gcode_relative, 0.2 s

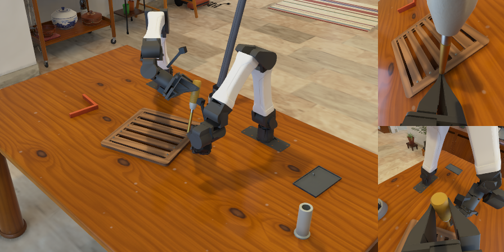R 258 119 235, -40 77 -50, 73 60 33, 31. L 323 146 71, 2 -73 -69, -84 36 -40, 1. Camera 1321 1198 1026, -58 -61 -54, -72 69 -2

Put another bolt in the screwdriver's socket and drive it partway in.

T1 G91 G1 X-1.3 Y-1.5 Z-0.8 A0.4 B-0.4 C0.2 S21.2
T2 G91 G1 X0.0 Y0.0 Z0.0 A0.0 B0.0 C0.0 S0.0
